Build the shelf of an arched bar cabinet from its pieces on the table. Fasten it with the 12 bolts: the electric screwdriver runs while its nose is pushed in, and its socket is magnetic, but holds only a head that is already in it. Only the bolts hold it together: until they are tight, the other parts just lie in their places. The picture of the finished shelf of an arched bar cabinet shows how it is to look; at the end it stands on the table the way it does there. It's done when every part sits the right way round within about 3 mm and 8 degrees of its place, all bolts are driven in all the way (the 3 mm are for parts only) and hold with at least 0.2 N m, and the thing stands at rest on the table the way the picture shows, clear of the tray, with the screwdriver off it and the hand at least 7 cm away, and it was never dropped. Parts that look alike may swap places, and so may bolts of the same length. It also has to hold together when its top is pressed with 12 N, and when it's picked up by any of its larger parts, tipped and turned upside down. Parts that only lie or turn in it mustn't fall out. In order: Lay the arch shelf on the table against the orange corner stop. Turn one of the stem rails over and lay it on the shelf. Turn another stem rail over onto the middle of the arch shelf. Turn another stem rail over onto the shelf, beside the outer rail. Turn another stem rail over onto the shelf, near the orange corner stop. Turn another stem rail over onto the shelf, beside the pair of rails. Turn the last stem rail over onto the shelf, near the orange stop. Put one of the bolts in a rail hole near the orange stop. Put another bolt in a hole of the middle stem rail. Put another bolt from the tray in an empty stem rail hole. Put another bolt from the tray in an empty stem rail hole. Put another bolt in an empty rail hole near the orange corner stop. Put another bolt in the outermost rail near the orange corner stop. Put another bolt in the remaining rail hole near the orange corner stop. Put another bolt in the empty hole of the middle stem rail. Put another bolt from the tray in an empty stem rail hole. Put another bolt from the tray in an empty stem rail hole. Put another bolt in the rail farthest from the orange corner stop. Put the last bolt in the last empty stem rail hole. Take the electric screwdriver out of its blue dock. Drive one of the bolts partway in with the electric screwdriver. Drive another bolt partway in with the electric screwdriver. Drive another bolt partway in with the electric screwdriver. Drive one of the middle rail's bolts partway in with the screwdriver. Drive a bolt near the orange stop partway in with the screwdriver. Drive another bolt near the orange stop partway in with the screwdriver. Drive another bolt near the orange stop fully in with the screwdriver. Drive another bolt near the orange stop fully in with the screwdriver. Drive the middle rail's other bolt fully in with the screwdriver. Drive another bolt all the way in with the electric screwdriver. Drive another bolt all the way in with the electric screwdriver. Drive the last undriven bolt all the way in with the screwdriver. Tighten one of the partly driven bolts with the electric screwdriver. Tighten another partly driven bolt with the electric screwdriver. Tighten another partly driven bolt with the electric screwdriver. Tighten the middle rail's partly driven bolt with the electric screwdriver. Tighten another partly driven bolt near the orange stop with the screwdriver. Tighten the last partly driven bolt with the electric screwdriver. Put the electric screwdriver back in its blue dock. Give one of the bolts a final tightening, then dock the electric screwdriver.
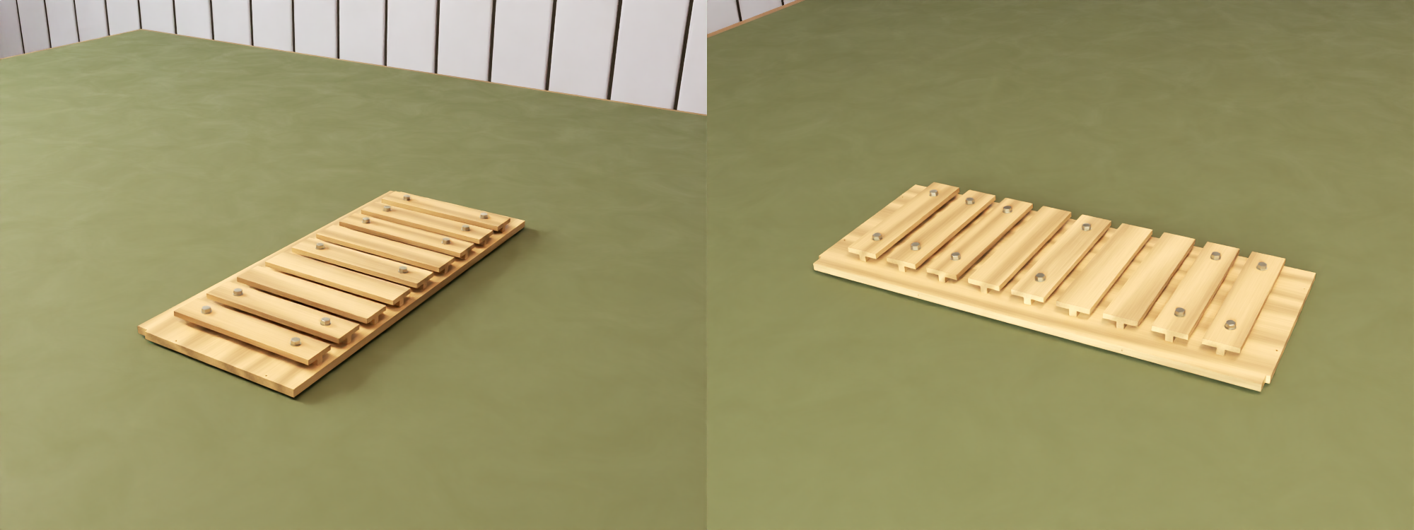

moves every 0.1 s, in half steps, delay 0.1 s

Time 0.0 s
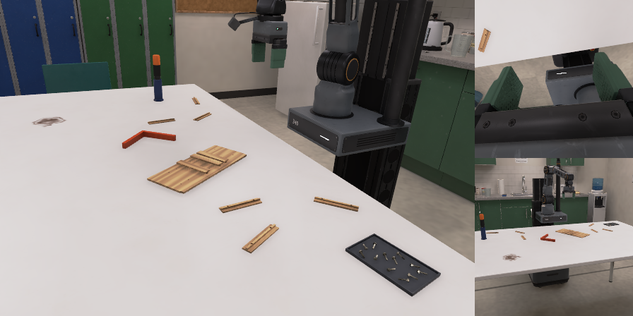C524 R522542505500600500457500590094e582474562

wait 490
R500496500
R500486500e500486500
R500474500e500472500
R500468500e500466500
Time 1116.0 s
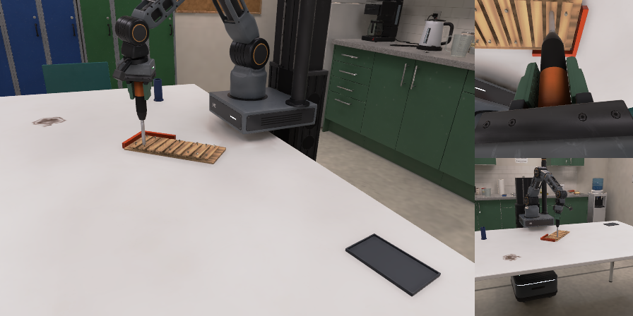C524 R428572521500599516400500506033e480481564

R500508500
R500508500
hold
hold
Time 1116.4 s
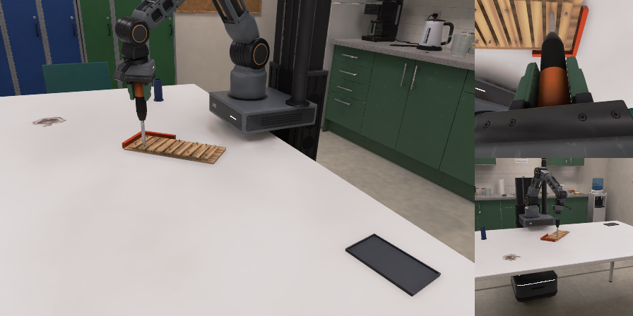C524 R428573521501599516400500506033e480481564

hold
hold
hold
hold
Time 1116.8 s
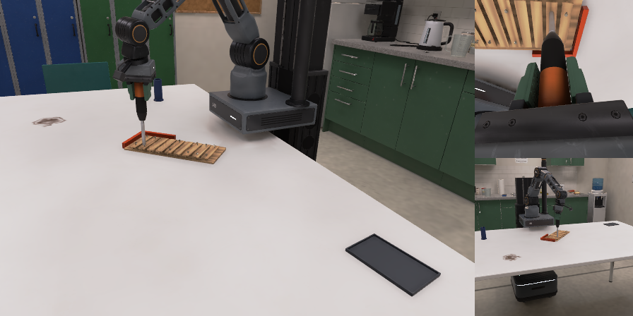C524 R428573521501599516400500506033e480481564

hold
hold
hold
hold
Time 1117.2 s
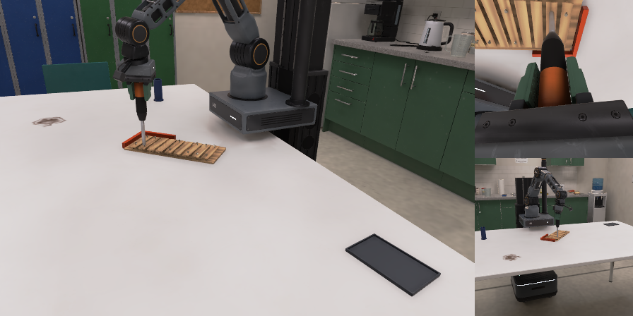C524 R428573521501599516400500506033e480481564

hold
hold
hold
hold
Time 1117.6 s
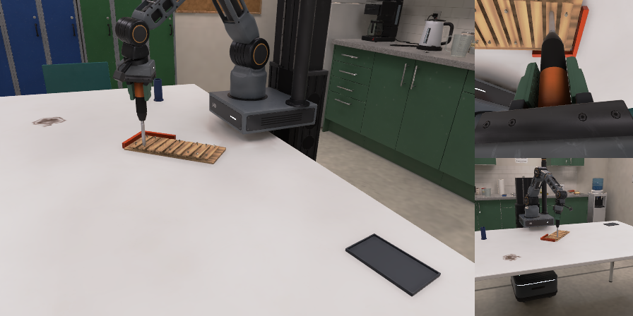C524 R428573521501599515400500506033e480481564

hold
hold
hold
hold
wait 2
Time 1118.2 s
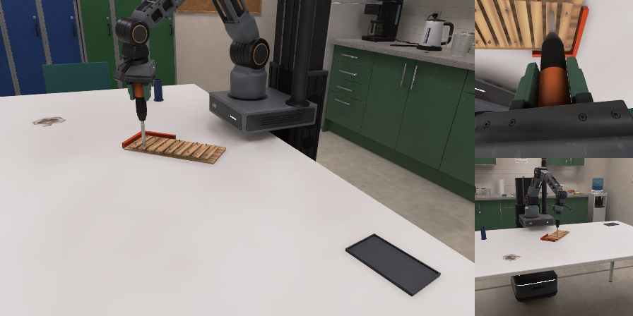C524 R428573521501599515400500506033e480481564

hold
hold
hold
hold
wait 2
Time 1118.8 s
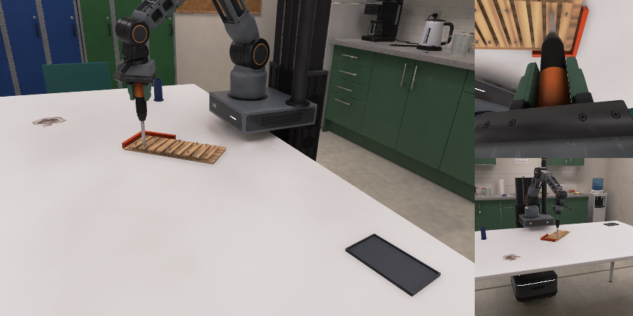C524 R428573521501599515400500506033e480481564

hold
hold
hold
hold
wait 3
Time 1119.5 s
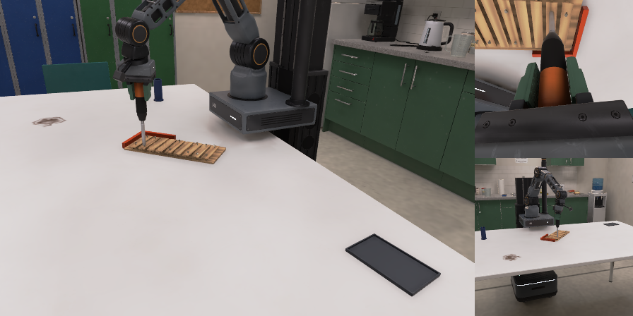C524 R428573521501599515400500506033e480481564

hold
hold
hold
hold
hold
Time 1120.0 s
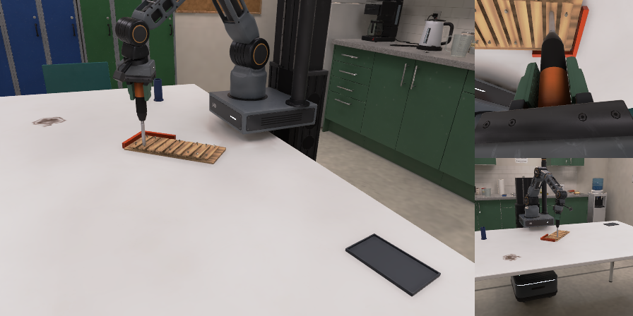C524 R428573521501599515400500506033e480481564

hold
hold
hold
hold
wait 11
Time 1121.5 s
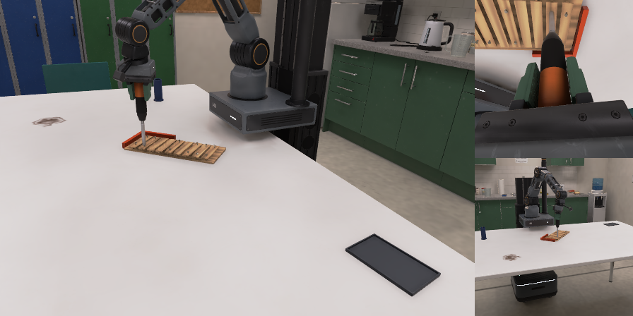C524 R428573521501599515400500506033e480481564

hold
hold
hold
hold
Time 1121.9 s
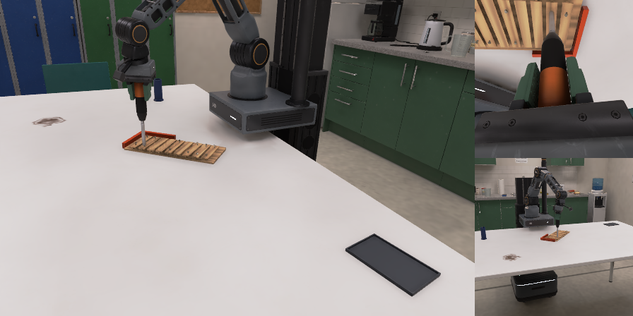C524 R428573521501599515400500506033e480481564

hold
hold
hold
hold
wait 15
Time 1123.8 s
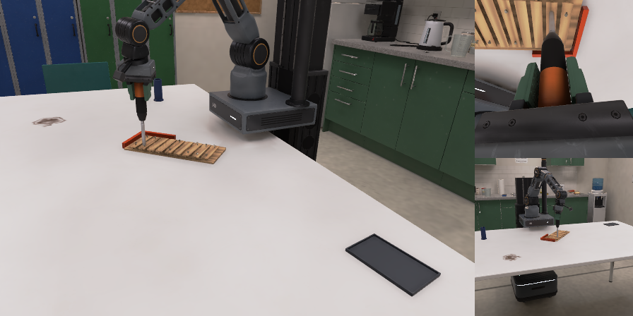C524 R428573521501599515400500506033e480481564

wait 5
R500502500
R500500500
R496500499499500498500
R492502500498500494500
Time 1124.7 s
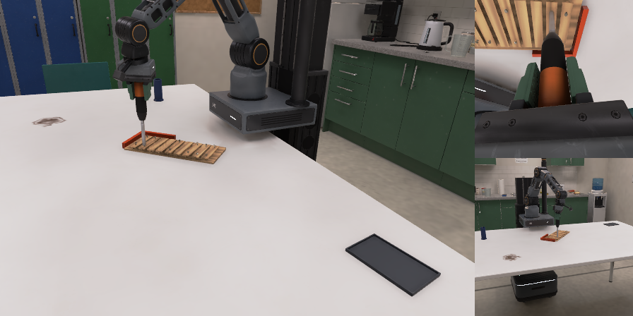C524 R428573521501599516400500506033e480481564

R485502500499500490500
R481502500498500486500
R477502501497500484500
R475504501497500482500
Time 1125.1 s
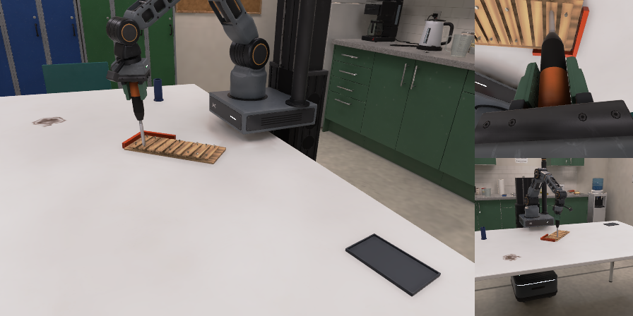C524 R424573521511598515401510505033e475485563

R473504502497500482500
R473506502499500482500
R475506501499500484500
R475506501499500484500
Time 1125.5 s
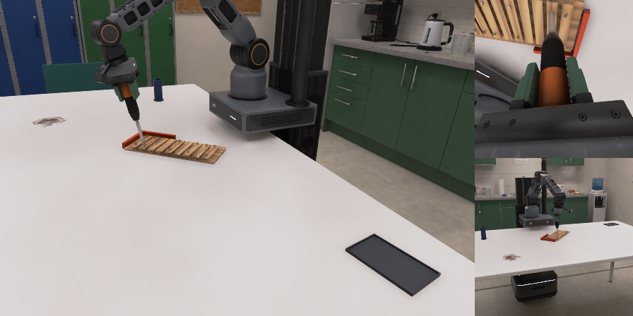C524 R418574521525596514403525505033e467491561

R477506501497500484500
R477508501498500486500
R479508500498500486500
R482508501498500488500
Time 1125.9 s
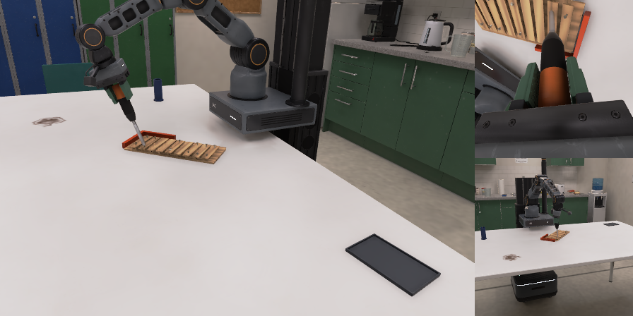C524 R413575521537592513407537505033e460499559

R484506501499500490500
R486504502500500492500
R490500501500500494500
hold
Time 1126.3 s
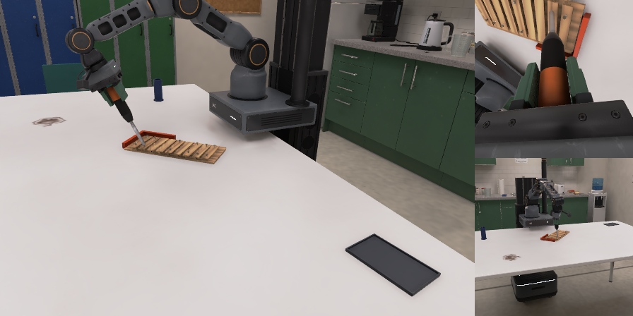C524 R410576522544589513410544504033e456505559

R498492501
R500486500
R500482500
R500484500
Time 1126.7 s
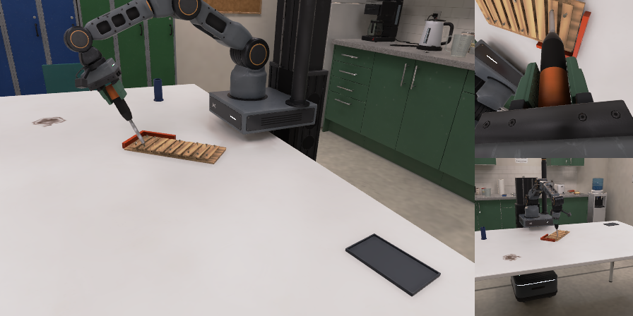C524 R410574522544589513410544504033e456504559

R502480499501502502500
R504474501502504506500
R513472502503508516500
R520478502503512524500
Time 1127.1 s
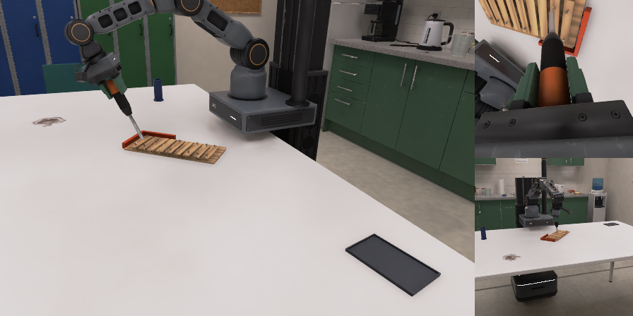C524 R411569522539591512408538508033e459499560

R525482501506514532500
R527484498507518536500
R527486498506518534500
R527490498505516530500
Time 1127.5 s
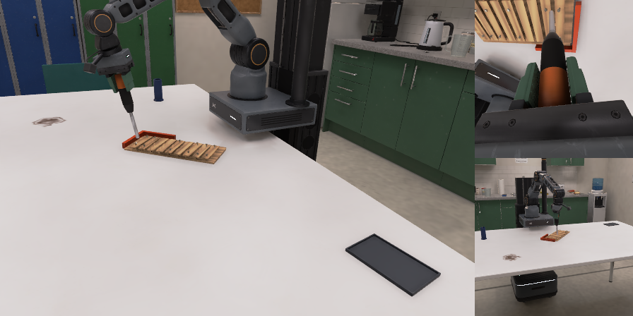C524 R417566522516598513403513521033e471487563

R520494496503512524500
R513496496503508516500
R506496498502504508500
hold
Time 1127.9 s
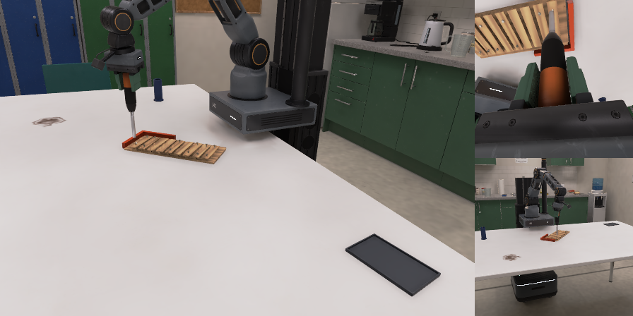C524 R420566521504599515404500528033e477483564

hold
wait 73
R501500502
R501504502500498500500
R501506504
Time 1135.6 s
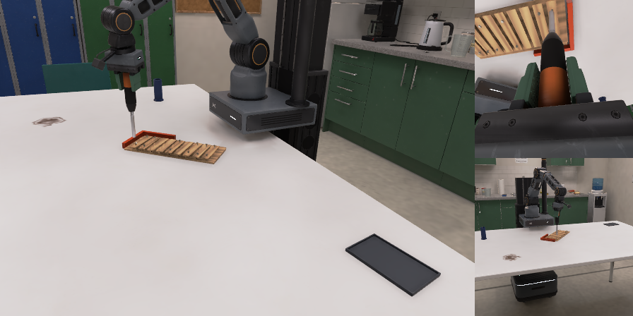C524 R420566521504599515404500528033e477483564

R504508505500498500500
R504508505501496502500
R502508506
R501508504500498500500
